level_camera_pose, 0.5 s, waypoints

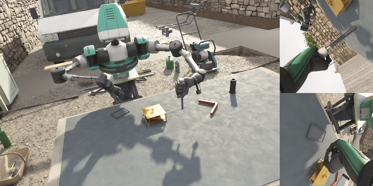R -213 677 1139, 56 78 -29, -9 41 91, 0, tips 18 41 106, 19 53 107, 6 45 63, -11 43 56, -22 42 51. L 147 560 954, -26 2 -97, 96 -6 -26, 0, tips 35 -65 102, 20 -38 68, 6 -37 68, -9 -32 64, -22 -31 61. Base. Camera 1563, -7 47 88, 99 14 0
R447669535556578471491541591000t500500500i500500500m500500500r500500500l500500500 L537640489474502403596494474000t500500500i500500500m500500500r500500500l500500500 B500500500

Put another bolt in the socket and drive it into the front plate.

R451667528566561456526537589000t501505498i500497498l501500500 L534639489472502404596494472000t499496498i500494488m499493489r498490491l499489487
